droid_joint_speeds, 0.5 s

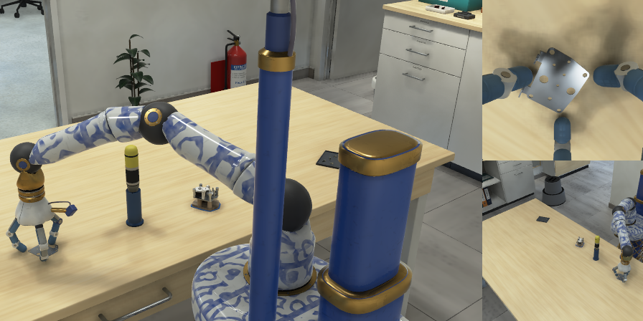R joints -16 67 43 59 -43 67 -56, 558 353 10, 0 0 -100, -37 93 0, 63, tips 0 -39 141, 34 20 141, -34 19 141. Torso joints 455. Base. Camera -746 758 884, 71 -56 -43, -61 -79 3

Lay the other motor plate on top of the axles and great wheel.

[-0.01, 0.03, -0.01, -0.02, 0.00, -0.01, 0.00, 0.62, 0.000, 0.006, -0.002, -0.008, -0.006, -0.003, 0.010, -0.004, -0.003, 0.000, 0.000, 0.000, 0.000]
